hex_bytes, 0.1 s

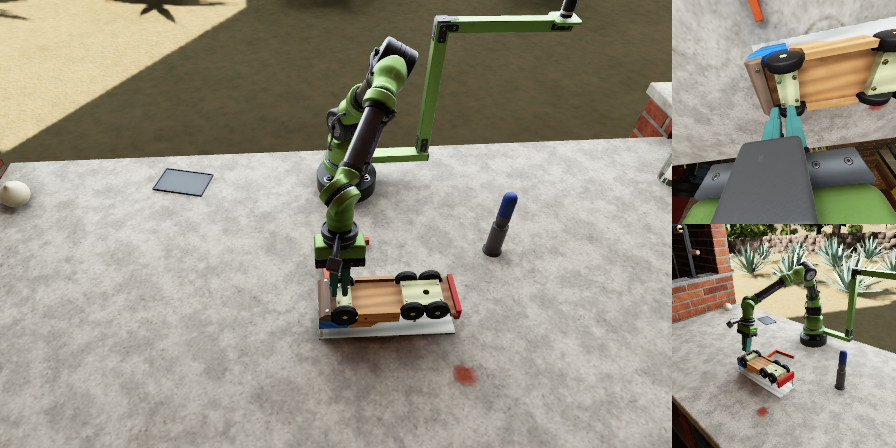R 12 788 590, 0 98 -18, 100 1 7, 10. Camera 1685, 0 71 70, 100 -1 0

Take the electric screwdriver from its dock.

7ED82376B7F37FE71CE47
